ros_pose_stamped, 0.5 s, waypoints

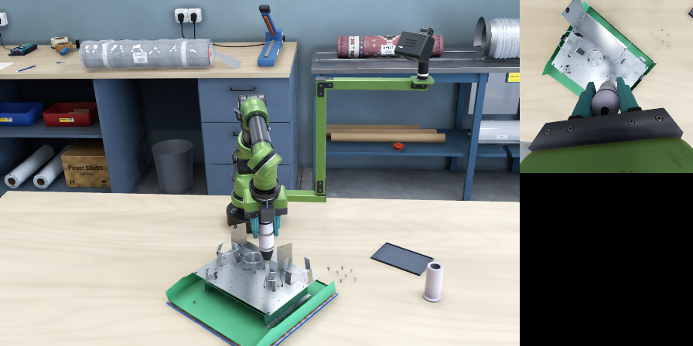R 437 97 230, -31 -6 -95, -23 97 1, 38. Camera 1553 246 907, -90 -13 -42, -12 99 -4
pose: {position: {x: 0.4369, y: 0.0974, z: 0.2300}, orientation: {x: 0.113, y: -0.980, z: 0.012, w: 0.161}}
gripper: {position: 0.0379}

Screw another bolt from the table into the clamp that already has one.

pose: {position: {x: 0.4369, y: 0.0974, z: 0.2240}, orientation: {x: 0.112, y: -0.980, z: 0.018, w: 0.164}}
gripper: {position: 0.0283}
